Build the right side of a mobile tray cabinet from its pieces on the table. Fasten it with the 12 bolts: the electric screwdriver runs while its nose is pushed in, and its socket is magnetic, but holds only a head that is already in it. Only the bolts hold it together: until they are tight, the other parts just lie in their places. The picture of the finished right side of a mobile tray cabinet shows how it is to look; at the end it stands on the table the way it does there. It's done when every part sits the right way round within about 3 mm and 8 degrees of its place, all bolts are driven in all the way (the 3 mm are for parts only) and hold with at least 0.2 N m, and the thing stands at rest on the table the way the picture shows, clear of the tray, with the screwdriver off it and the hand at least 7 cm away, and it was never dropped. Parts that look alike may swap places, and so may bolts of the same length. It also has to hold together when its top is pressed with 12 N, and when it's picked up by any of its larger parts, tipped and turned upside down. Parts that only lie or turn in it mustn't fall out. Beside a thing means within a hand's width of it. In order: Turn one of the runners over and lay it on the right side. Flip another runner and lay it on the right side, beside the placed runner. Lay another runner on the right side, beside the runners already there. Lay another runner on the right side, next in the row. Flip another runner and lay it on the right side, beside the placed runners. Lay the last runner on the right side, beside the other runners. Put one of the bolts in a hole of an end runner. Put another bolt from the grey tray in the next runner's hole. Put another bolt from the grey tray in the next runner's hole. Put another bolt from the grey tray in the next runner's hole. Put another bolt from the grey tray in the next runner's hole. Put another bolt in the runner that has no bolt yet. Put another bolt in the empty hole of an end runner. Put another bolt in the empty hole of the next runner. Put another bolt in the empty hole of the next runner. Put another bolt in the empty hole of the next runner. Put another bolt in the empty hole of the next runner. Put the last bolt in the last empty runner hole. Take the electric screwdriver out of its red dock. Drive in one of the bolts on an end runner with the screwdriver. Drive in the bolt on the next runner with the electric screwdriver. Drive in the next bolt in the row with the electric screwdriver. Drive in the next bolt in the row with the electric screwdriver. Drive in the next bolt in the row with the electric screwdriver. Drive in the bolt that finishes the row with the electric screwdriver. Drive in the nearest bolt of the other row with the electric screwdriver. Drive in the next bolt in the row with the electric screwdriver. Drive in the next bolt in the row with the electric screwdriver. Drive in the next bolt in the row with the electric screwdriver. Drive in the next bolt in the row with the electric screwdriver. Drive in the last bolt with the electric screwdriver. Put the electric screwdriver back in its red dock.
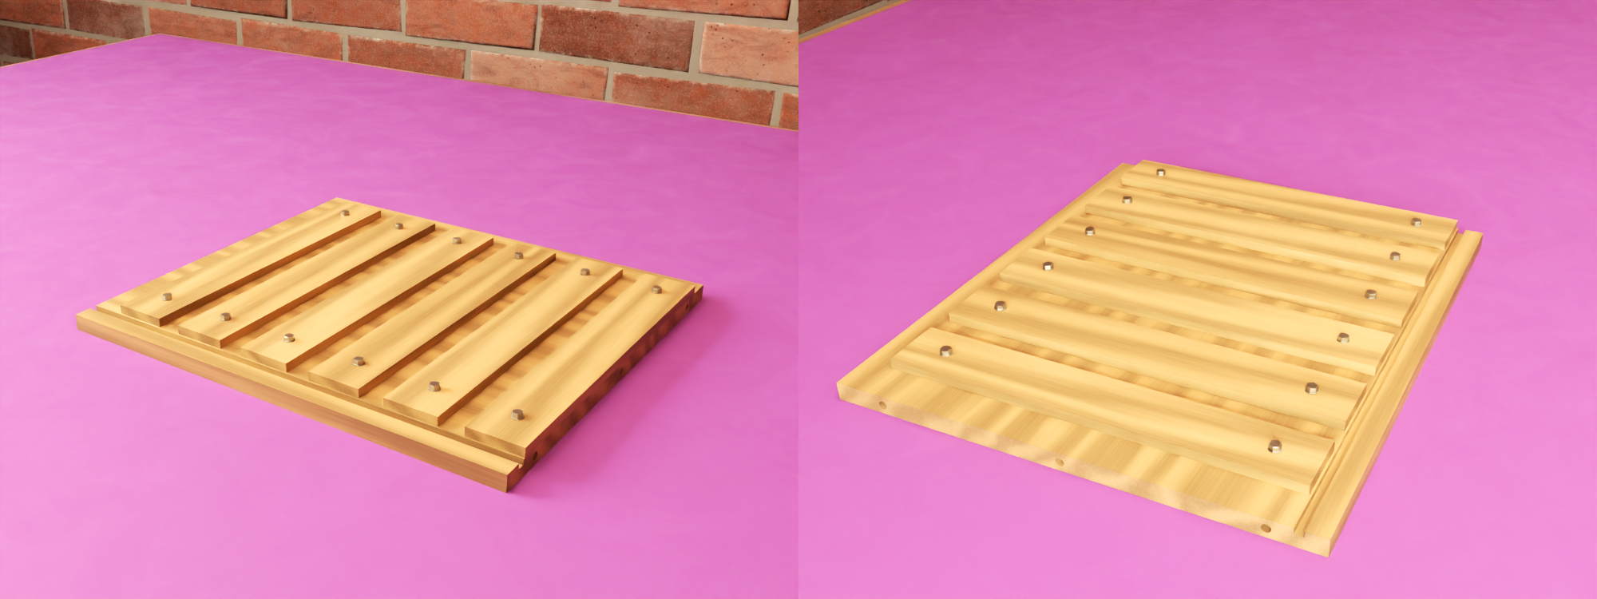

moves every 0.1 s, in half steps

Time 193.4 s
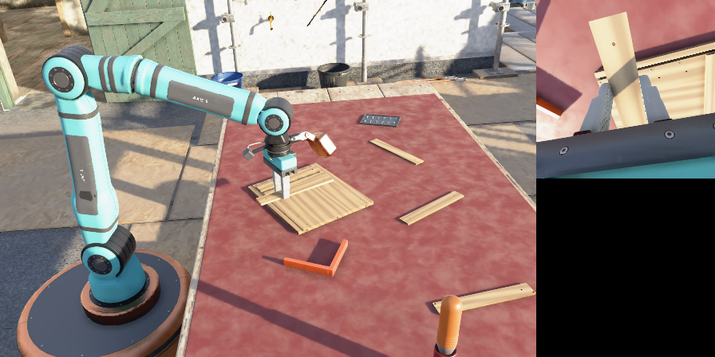C529 R493681547500600498455501589033

R522496641502496499500
R521500628502496499500
R522508616502496499500
R516514590
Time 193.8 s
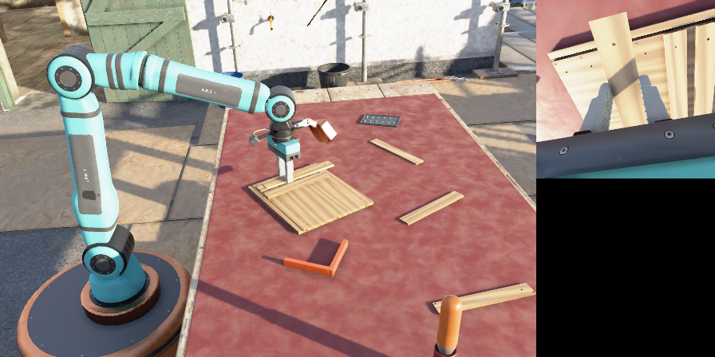C529 R497681570500600498452501588033

R513516563
R506514535
R502508517
R499504507
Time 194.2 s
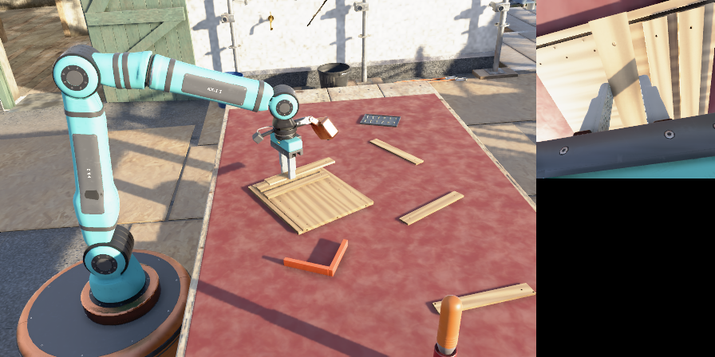C529 R499684578500600499452501588033

hold
hold
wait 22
R498498501
R499506503
